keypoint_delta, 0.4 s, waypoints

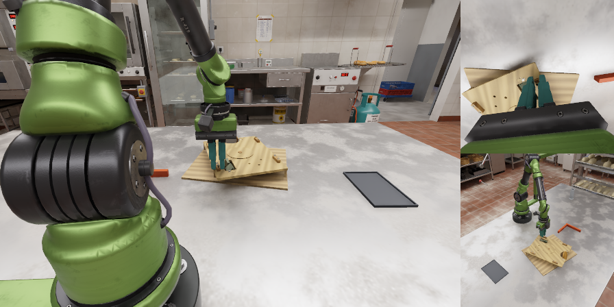R -35 254 484, 0 100 0, -100 0 -3, 11. Camera 314, -1 43 90, 100 1 0

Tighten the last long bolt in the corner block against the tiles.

R503500500494500519507500483
